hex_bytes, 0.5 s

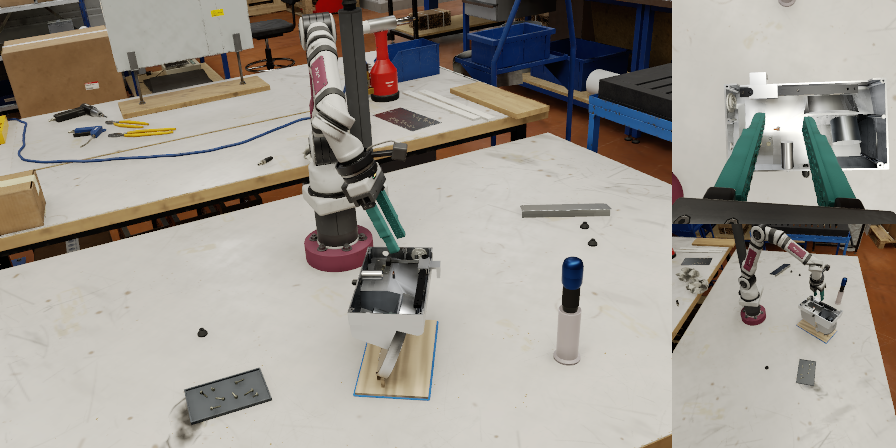R 51 574 1065, 37 93 -5, -31 7 -95, 39. Camera 818, -4 45 89, 99 10 0

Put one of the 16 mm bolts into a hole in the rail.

475C026ED817AD8988B3E
